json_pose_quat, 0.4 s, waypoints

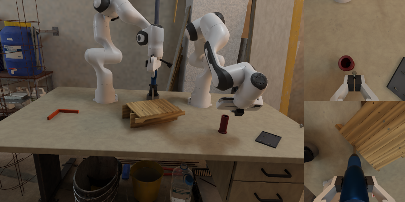R 281 -7 267, -1 0 -100, 97 -26 -1, 37. L 526 408 148, -68 4 -73, 5 100 1, 2. Camera 1473 -35 515, -94 2 -33, 0 100 5
{"right": {"position": [0.281, -0.007, 0.267], "rotation": [0.001, -0.793, -0.609, 0.004], "gripper": 0.037}, "left": {"position": [0.526, 0.408, 0.148], "rotation": [0.367, -0.021, -0.930, -0.013], "gripper": 0.002}}

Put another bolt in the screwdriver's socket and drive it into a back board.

{"right": {"position": [0.281, -0.007, 0.262], "rotation": [0.002, -0.794, -0.608, 0.002], "gripper": 0.027}, "left": {"position": [0.524, 0.345, 0.156], "rotation": [0.441, 0.205, -0.867, 0.105], "gripper": 0.000}}
